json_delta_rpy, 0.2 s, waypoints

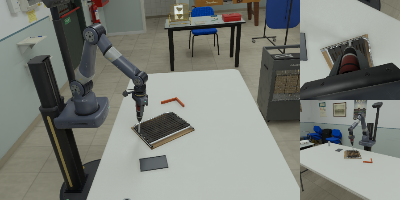R 419 -104 185, -15 10 -98, -57 81 16, 37. Base. Camera 680 -1421 986, -13 87 -48, 99 9 -10

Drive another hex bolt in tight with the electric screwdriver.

{"arm": {"position": {"x": -10.2, "y": 6.0, "z": 2.7}, "rotation": {"roll": -1.9, "pitch": -3.0, "yaw": 0.1}, "grip": 0.00}, "base": {"forward": -0.5, "left": 0.1, "turn_left": 0.0}}
